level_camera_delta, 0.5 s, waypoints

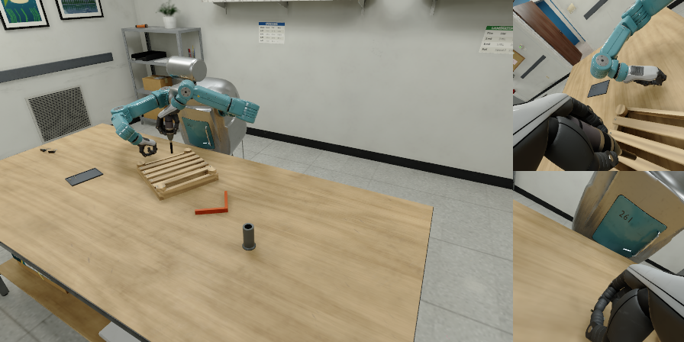R -593 745 1513, -9 99 13, 77 -2 64, 0, tips 18 40 106, 19 53 108, 6 45 63. L -403 529 1319, 0 100 0, 100 0 0, 25, tips 19 -27 123, 24 -67 124, 6 -67 123. Base. Camera 761, -1 49 87, 100 2 0

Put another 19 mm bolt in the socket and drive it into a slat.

R501490503496503497500t500503498i501496498m500499500 L500499501500500500485t501468486i497516495m500514493
